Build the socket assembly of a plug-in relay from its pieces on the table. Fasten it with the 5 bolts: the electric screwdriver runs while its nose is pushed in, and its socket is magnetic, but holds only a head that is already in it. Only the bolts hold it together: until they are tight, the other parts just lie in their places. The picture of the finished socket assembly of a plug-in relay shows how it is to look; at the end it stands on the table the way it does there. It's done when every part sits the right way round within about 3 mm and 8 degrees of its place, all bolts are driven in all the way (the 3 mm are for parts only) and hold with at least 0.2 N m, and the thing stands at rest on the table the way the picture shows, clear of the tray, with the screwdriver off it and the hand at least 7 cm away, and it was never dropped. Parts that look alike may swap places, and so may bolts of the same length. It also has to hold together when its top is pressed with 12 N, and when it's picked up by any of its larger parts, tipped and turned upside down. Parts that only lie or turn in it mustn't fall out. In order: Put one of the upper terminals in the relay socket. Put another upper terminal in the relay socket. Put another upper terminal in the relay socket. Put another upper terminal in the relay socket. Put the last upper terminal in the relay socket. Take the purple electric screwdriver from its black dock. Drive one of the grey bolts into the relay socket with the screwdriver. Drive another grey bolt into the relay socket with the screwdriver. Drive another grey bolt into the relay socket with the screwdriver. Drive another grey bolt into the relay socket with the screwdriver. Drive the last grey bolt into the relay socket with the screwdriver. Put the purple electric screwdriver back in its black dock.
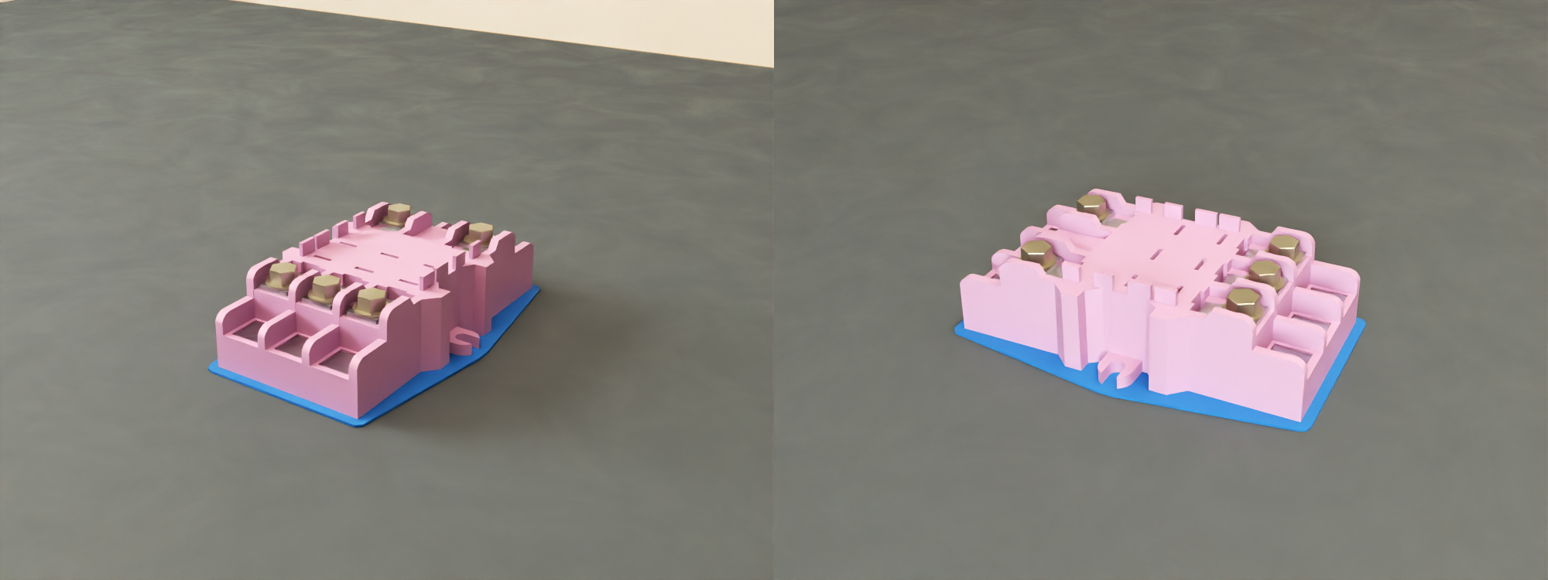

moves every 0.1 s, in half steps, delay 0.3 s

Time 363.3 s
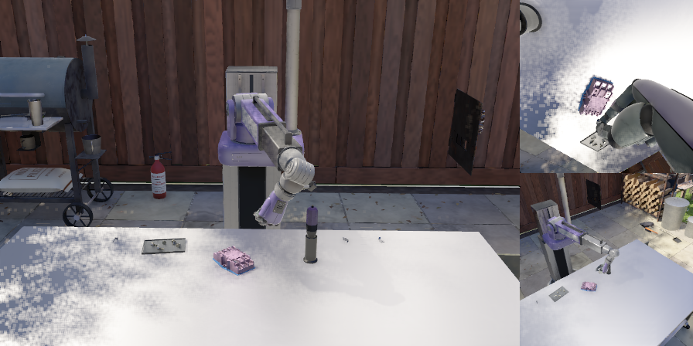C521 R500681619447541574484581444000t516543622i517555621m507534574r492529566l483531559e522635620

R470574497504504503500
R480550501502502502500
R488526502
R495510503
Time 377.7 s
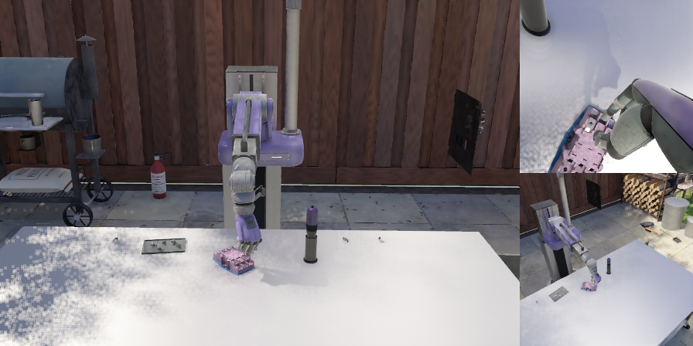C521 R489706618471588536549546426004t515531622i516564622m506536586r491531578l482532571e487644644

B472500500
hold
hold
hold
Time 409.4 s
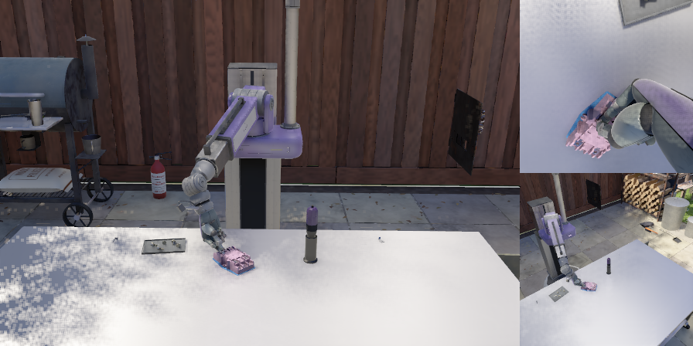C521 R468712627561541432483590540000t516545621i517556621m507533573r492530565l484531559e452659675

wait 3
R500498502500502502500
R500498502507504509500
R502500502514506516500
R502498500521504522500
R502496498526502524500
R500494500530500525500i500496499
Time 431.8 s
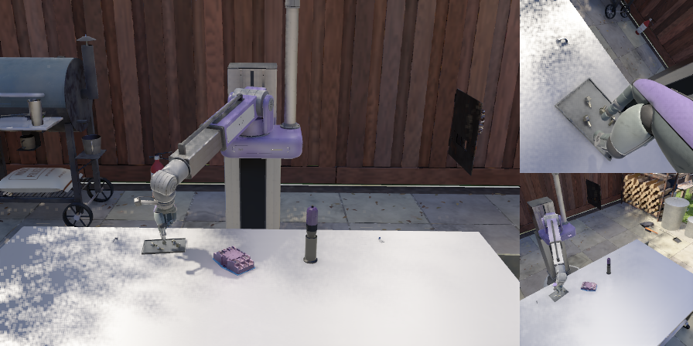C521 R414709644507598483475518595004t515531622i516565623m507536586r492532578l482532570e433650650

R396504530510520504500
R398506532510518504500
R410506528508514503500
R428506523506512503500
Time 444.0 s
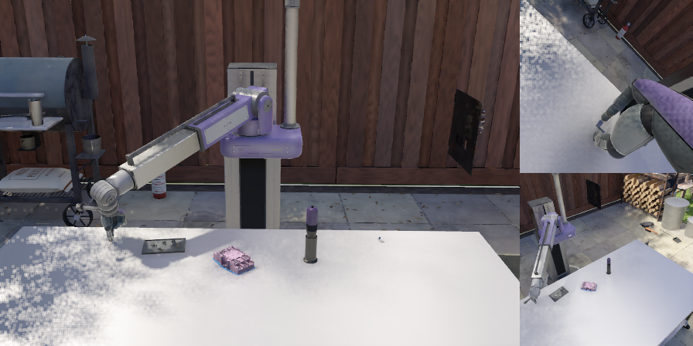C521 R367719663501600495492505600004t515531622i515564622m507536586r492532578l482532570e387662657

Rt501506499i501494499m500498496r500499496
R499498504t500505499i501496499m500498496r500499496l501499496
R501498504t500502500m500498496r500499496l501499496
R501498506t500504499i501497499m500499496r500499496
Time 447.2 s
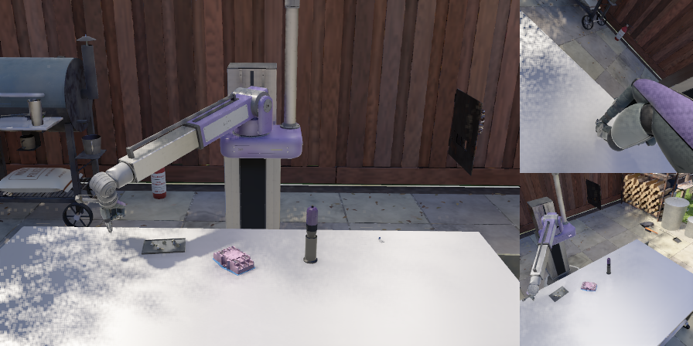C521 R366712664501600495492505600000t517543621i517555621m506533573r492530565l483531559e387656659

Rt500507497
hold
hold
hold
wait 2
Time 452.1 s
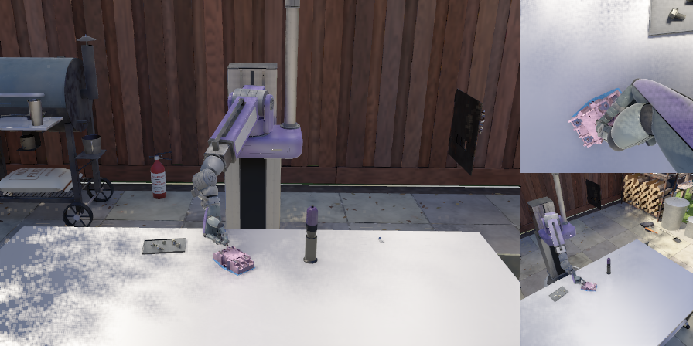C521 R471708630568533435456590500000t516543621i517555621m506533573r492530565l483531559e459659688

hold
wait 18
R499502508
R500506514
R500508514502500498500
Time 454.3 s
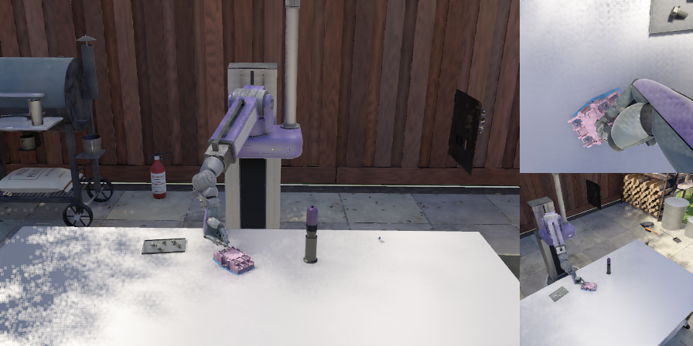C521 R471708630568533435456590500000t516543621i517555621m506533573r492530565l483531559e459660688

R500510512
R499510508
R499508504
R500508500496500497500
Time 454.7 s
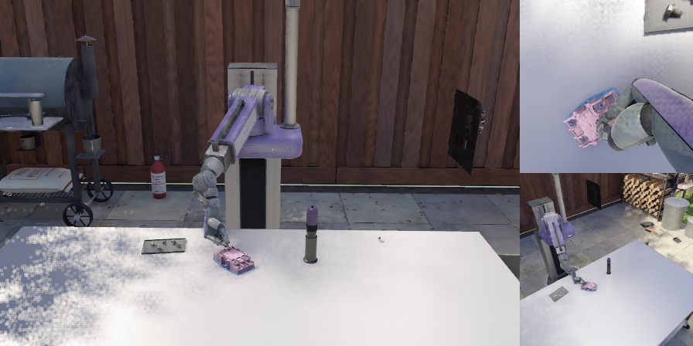C521 R471709632568533435457590500000t516543621i517555621m506533573r492530565l483531559e459661690

R502508498495500495500
R500506498495500495500
R500504500497500495500
R500504500499502494500
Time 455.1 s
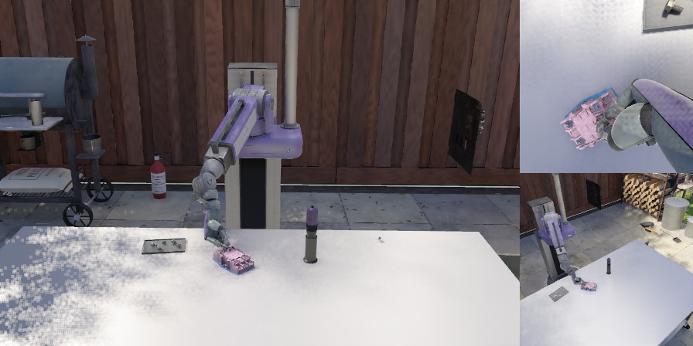C521 R472712632569531434458591499000t516543621i517555621m506533573r492530565l483531559e458662690

R500504500502504490500
R500504502508506487500
R499502504515506484500
R500498502521508483500
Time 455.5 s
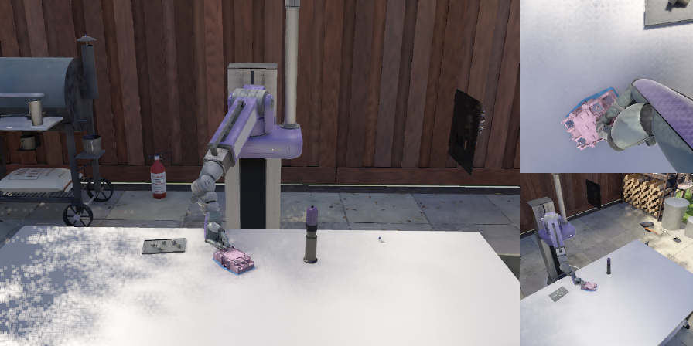C521 R472713632569527433462592498000t516543621i517555621m506533573r492530565l483531559e458665691

R500496498525510482500
R501496496529512482500
R501498496529512482500
R498498498527510486500l501500500
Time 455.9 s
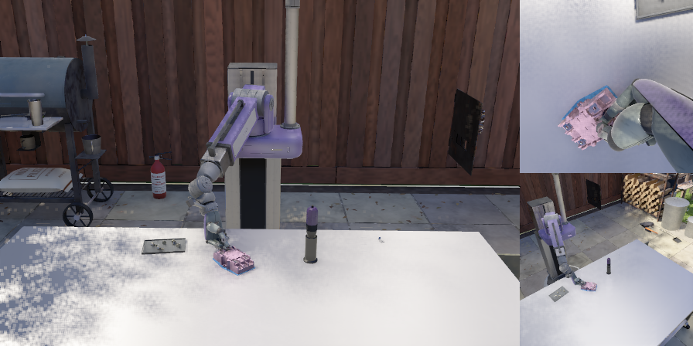C521 R472713632569527433472596510000t516543621i517555621m506533573r492530565l483531559e456665689

R498498498522508489500
R498498498513506494500
R498500500
hold
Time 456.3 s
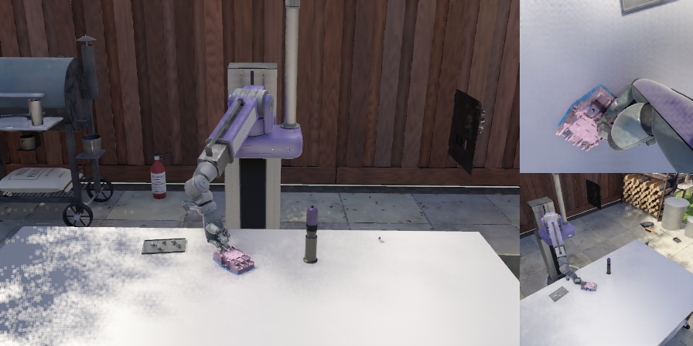C521 R472713631567533433485594531000t516544620i517554620m506533573r492530565l483531559e453662682

hold
hold
hold
hold
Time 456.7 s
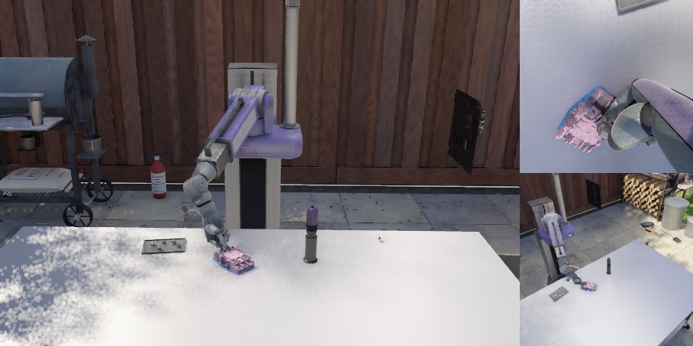C521 R471713631566534433487593534000t516544620i517554620m506533573r492530565l483531559e453662680

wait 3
R502498500509502507500
R502498500517504519500
R502496500525504524500
R502492500528502527500
R502492500530500525500
R502492500530500525500
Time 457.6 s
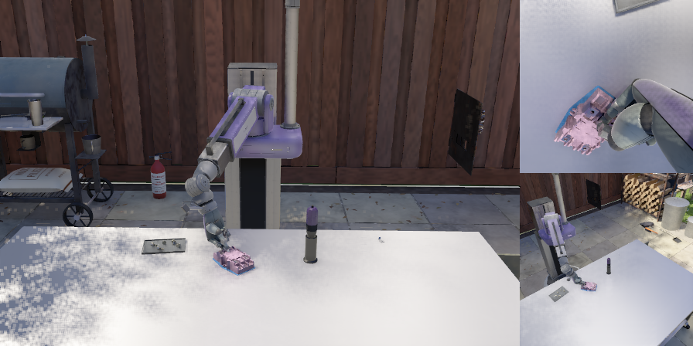C521 R472713631563542434482590540000t516544620i517554620m506533573r492530565l483531559e455660678

R500494500530500525500
R498494500530500527500t501505499i501495499
R500496500530498527500t500502499i500498499
R500494500530500525500t500501500i500499500
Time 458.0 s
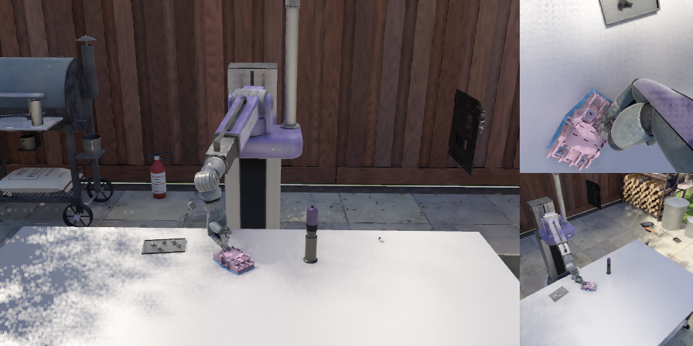C521 R472713631553564445468576557000t516544620i517554620m506533573r492530565l483531559e462654670

R500494502530500525500t500501499i500501500
R498496502529500523500t500505499i500498499
R498500502520500517500t500504499
R498504502511500510500t500498500i500501500m500501503r500500503l500500502
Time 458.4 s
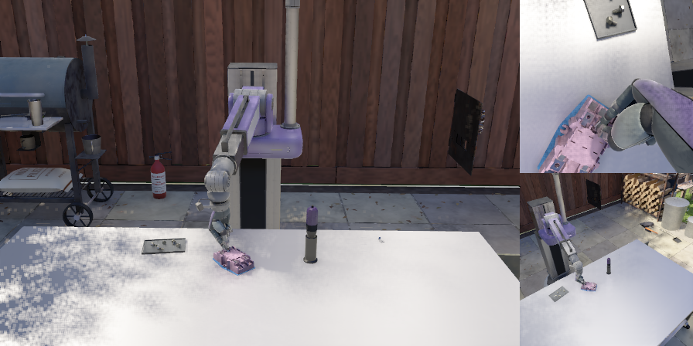C521 R471713632540583460455555570000t515542621i517554621m506533573r492530565l483531559e470651659

Rt500493500i499506501m500500506l499500508
R499500504t500491501i499508502m500501507r500499507l499500506
R499488504t500491501i499508502m500501504r499500506l500500503
R501474504m500501503r499500506l501500505
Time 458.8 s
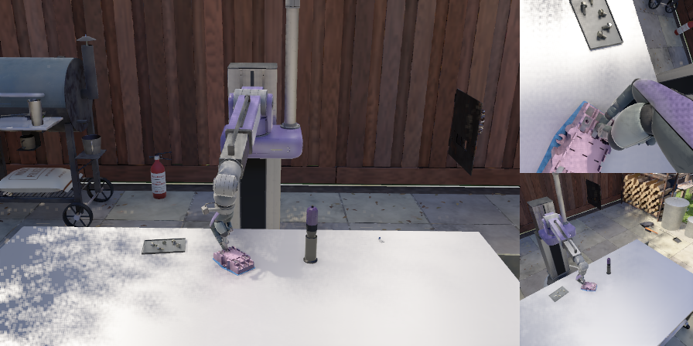C521 R471713632529592473450538577000t515543621i517555620m506533573r492530565l483531559e475652651

R503466505t500496500m500503507
R507466507r500501503
R507476507r500501502l500501502
Rr500501502
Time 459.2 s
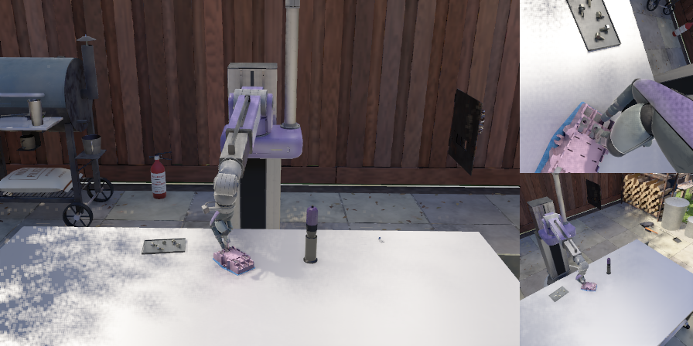C521 R471712633529592474450538578001t515533622i516564622m506534580r492529573l482531565e476650651

Rm500500501l500501501
Rr500501501l500501502
hold
hold
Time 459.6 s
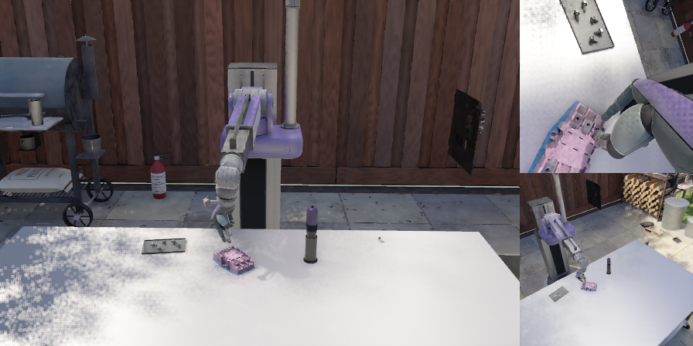C521 R472707634529592474450538578004t515531622i516564623m506536586r491531577l482531569e477646653

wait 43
R498494500
R498486502
R498470502
R498448500
R498432500
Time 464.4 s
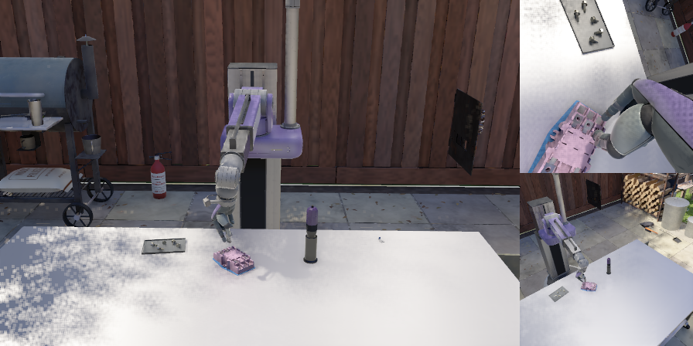C521 R472707634529592474450538578004t515531622i516564623m506536587r491532578l482532571e477646652

R498424502
R498418502
R497416504498500500500
R497418504
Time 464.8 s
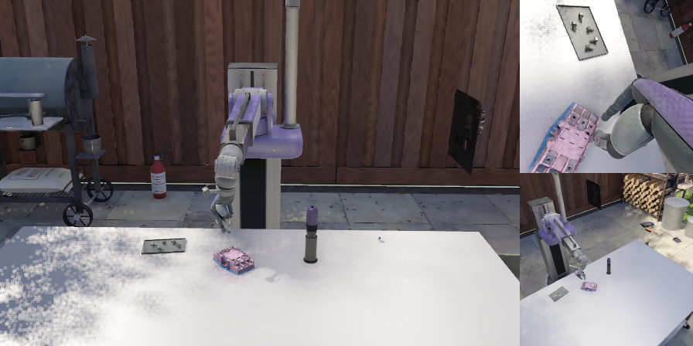C521 R472696634529592474450538578004t515531622i516564623m506536587r491532578l482532571e477638652

R499416504
R500416502
R502418500
R502428500
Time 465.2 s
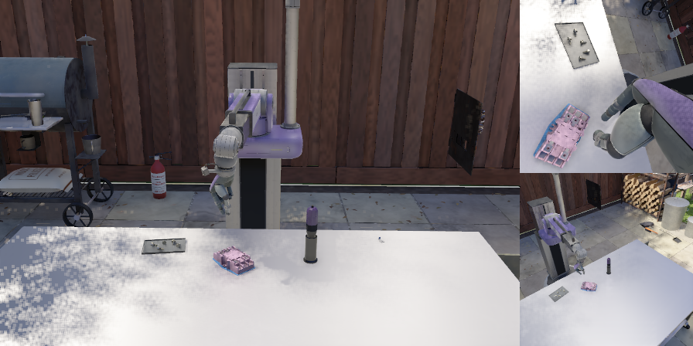C521 R471679634529592473450539577004t515531622i516564623m506536587r491532578l482532571e476624653

R500446502
R497464504
R497482504
hold
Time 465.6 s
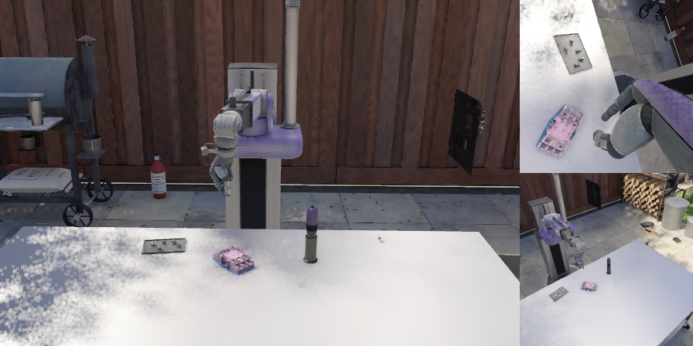C521 R472664634529592473450539577004t515531622i516564623m506536587r491532578l482532571e477611653

hold
R500498502498500500500
hold
hold
hold
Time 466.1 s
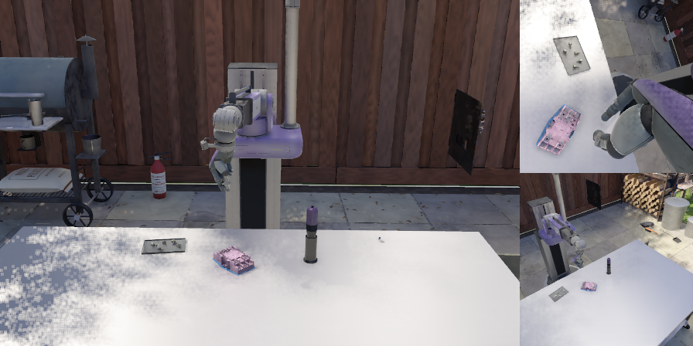C521 R472661634529592473450539577004t515531622i516564623m506536587r491532578l482532571e476607653

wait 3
B500502500
B502509500
B504520500
B507531500
B509540499
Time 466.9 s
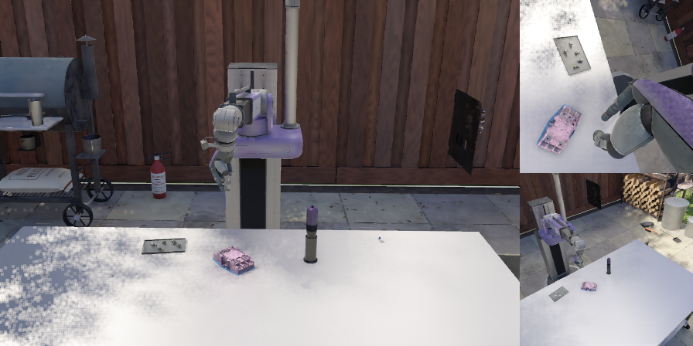C521 R472661634529592472450539577004t515531622i516564623m506536587r491532578l482532571e477607654

R502500500 B511548499
B512556499
B513563500
B514568500
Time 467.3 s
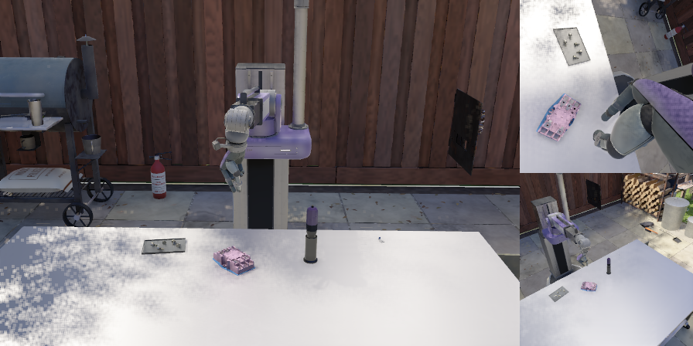C521 R483661632529592472450539577004t515531622i516564623m506536587r491532578l482532571e488607651

B515570500
B515570499
B515569499
B515566499
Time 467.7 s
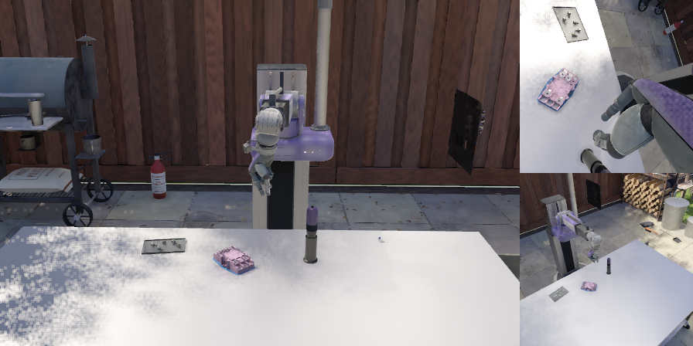C521 R507661626529592472450539577004t515531622i516564623m506536587r491532578l482532571e513607645

B514562500
B512556500
B510549499
B509541499
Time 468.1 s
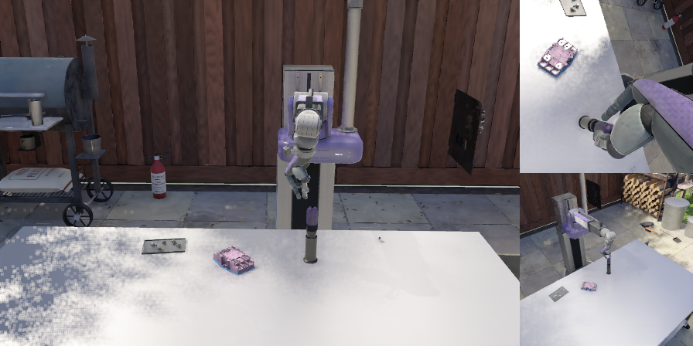C521 R535661619529592472450539577004t515531622i516564623m506536587r491532578l482532571e540607638

B507531500
B504519500
B502509500
hold
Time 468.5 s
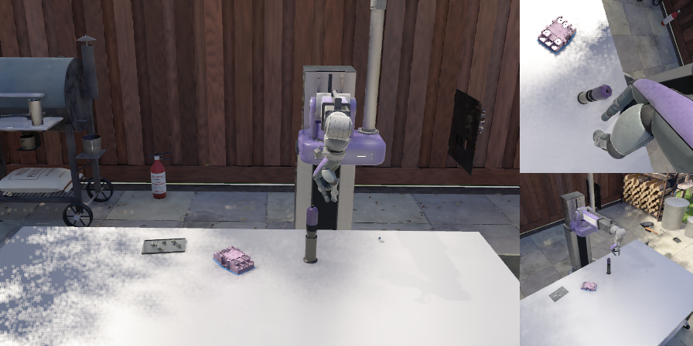C521 R556661614529592472450539577004t515531622i516564623m506536587r491532578l482532571e561607633

hold
hold
hold
R500498502
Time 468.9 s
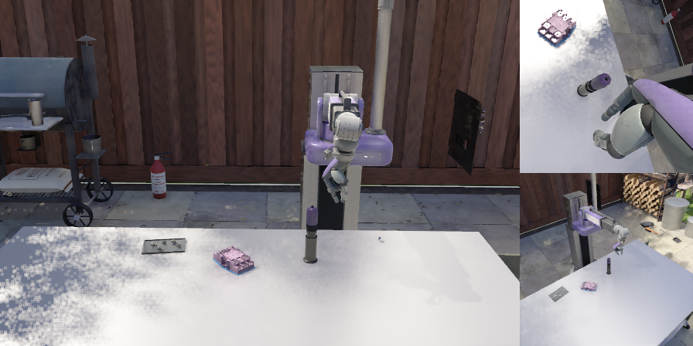C521 R561661612529592472450539577004t515531622i516564623m506536587r491532578l482532571e566607632

hold
hold
hold
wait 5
R500500502
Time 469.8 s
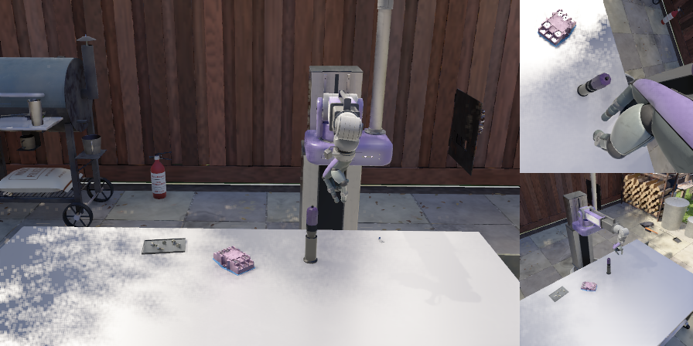C521 R561661612529592472450539577004t515531622i516564623m506536587r491532578l482532571e566607632

R507506509
R515516519502500498500
R531530533503502496500
R546540543503502494500
R557550551503502492500
R559556553505502493500
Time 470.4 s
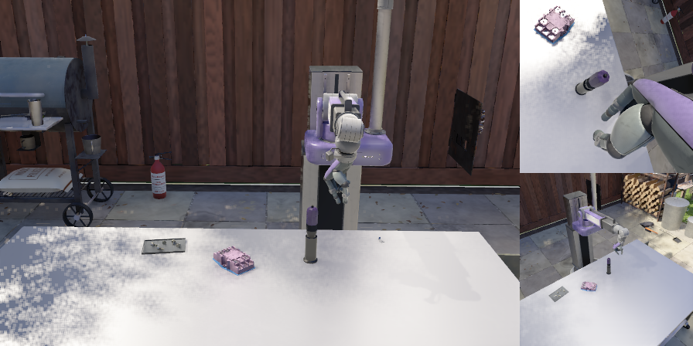C521 R563663615529592473450539578004t515531622i516564623m506536587r491532578l482532571e567609633

R559562553509504491500
R559562553511504492500
R562558556514504490500
R566556561516502490500
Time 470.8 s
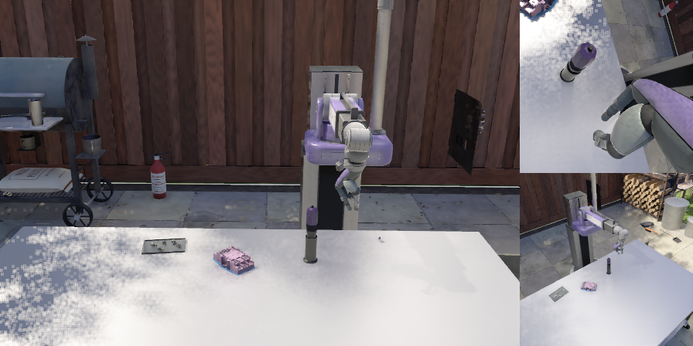C521 R575674625533591475453539579004t515531622i516564623m506536587r491532578l482532571e574617641

R566554561516502490500
R566556559516502490500
R562556558516504490500
R560556558514504490500
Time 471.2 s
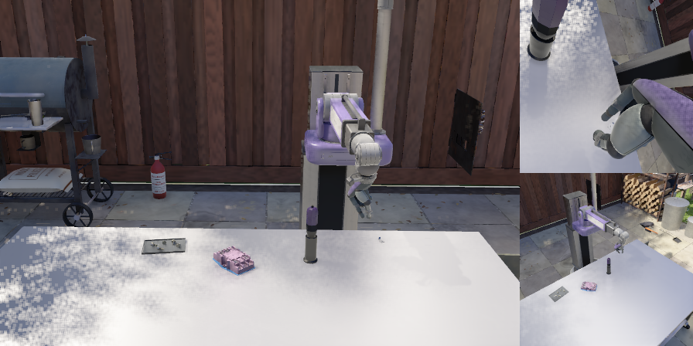C521 R588686636537591482458534584004t515531622i516564623m506536587r491532578l482532571e582628648

R558558555512502490500
R557560549511502492500
R550556542509502491500
R541548535507502493500
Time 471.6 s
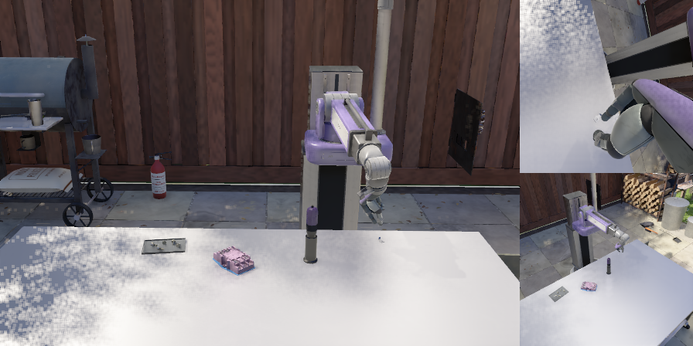C521 R601698648542590490462528588004t515531622i516564623m506536587r491532578l482532571e590639655

R525532524505502495500
R514520512
R505508505
hold
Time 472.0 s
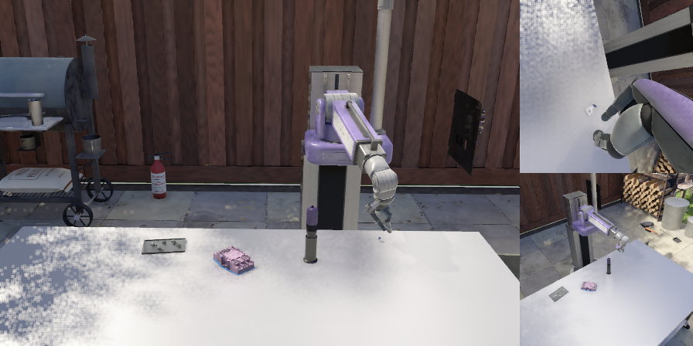C521 R611709656546588494464525590004t515531622i516564623m506536587r491532578l482532571e596650660

hold
hold
hold
hold
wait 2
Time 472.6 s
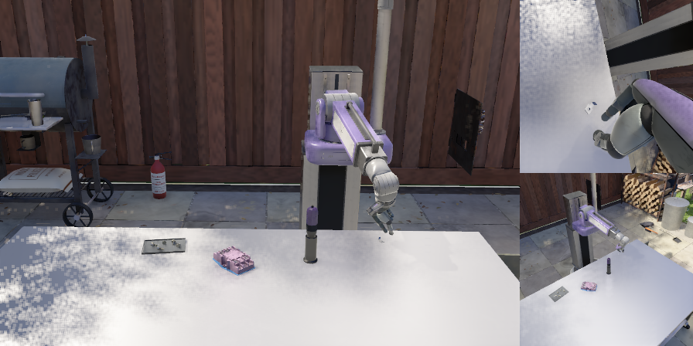C521 R612711657547588495465524590004t515531622i516564623m506536587r491532578l482532571e597652661

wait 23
R498496502
R496486501
R496472501
R497452504
R499436504498500500500
R500430502
R500434498498502498500
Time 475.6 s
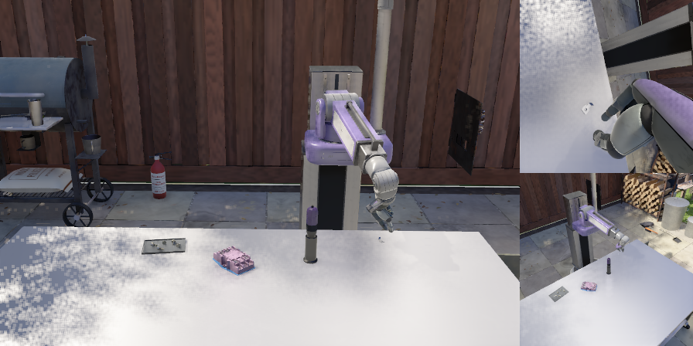C521 R612707657547588495465524590004t515531622i516564623m506536587r491532578l482532571e597650661

R498450498
R498468500498500500500
R498484500
hold
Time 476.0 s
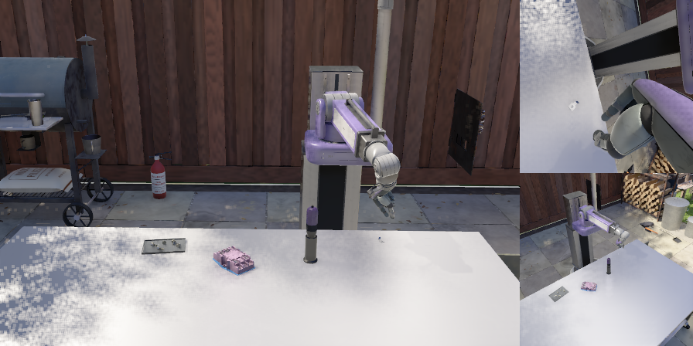C521 R612694657548588493466526590004t515531622i516564623m506536587r491532578l482532571e597639662

hold
hold
hold
hold
hold
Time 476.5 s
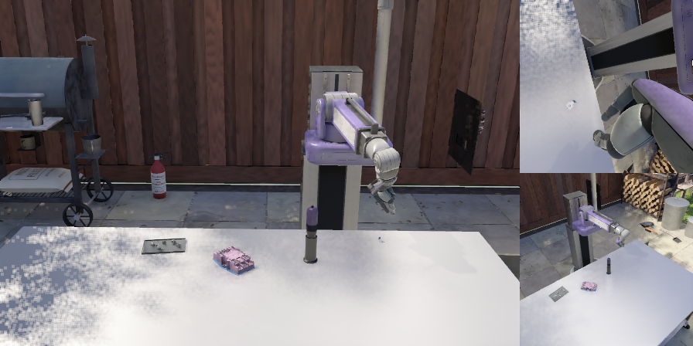C521 R612691657547588493465526590004t515531622i516564623m506536587r491532578l482532571e597636662

B500499500
B500494500
B501485500
B502474500
B502464500
B502456499
B502448499
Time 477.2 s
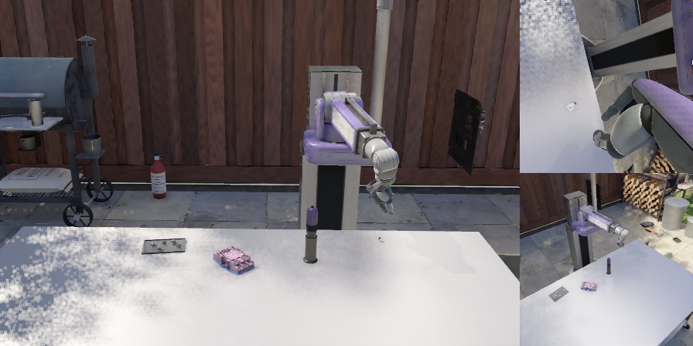C521 R610691657547588493465526590004t515531622i516564623m506536587r491532578l482532571e594636662

B503440500
B504434500
B504432499
B504428499
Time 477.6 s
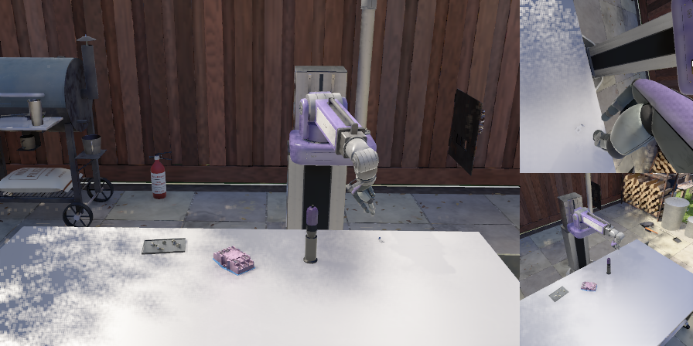C521 R592691657547588493465526590004t515531622i516564623m506536587r491532578l482532571e576636662

B503427499
B503427500
B503430500
B504432499
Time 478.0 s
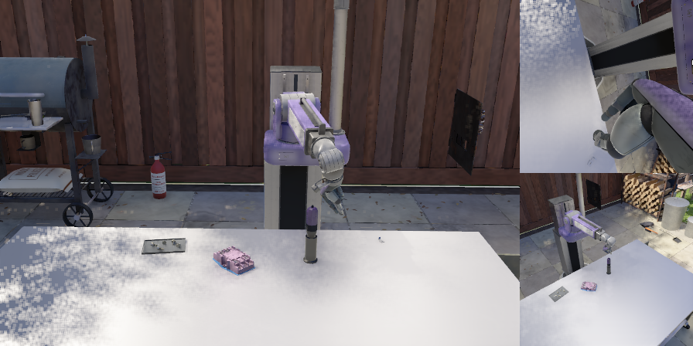C521 R564691656547588493465526590004t515531622i516564623m506536587r491532578l482532571e548636661

B504439499
B503444500
B502451500
B502459499
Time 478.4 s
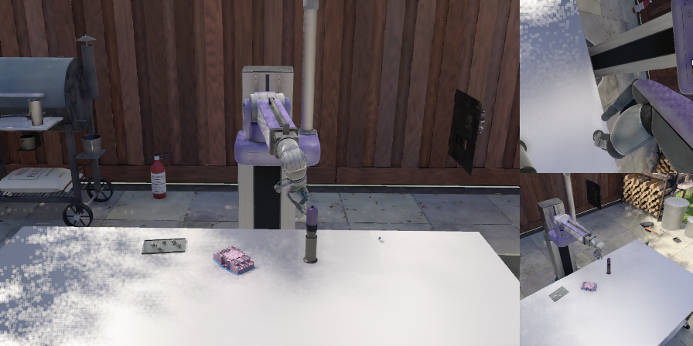C521 R534691656548588493466526590004t515531622i516564623m506536587r491532578l482532571e519636660

B502469499
R502500500 B501479500
B500490500
hold
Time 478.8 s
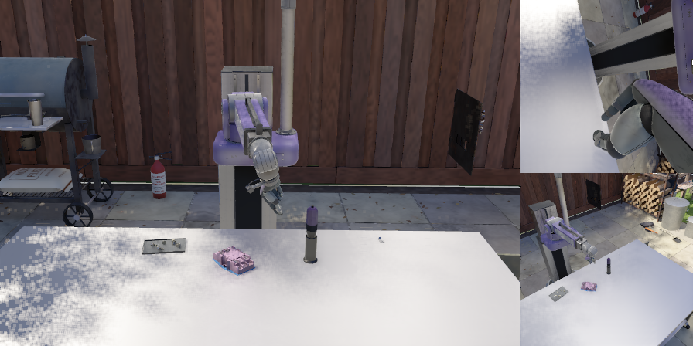C521 R513691655548588493466526590004t515531622i516564623m506536587r491532578l482532571e498636660

hold
hold
hold
hold
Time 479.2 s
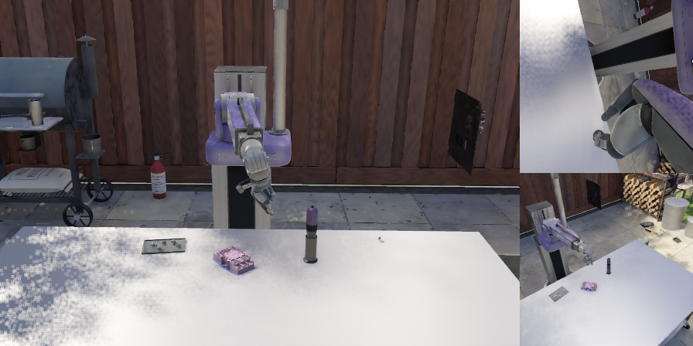C521 R508691655548588493466526590004t515531622i516564623m506536587r491532578l482532571e493636660

hold
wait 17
R499496504498496498500
R501492508497488493500
R504486515496474487500
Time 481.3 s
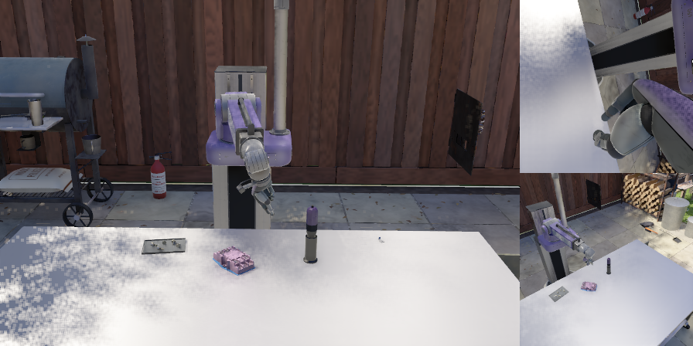C521 R508691655547588493466526590004t515531622i516564623m506536587r491532578l482532571e493636660

R507480521493460481500
R511476522488450474500
R515474518484444471500
R521476509482442469500
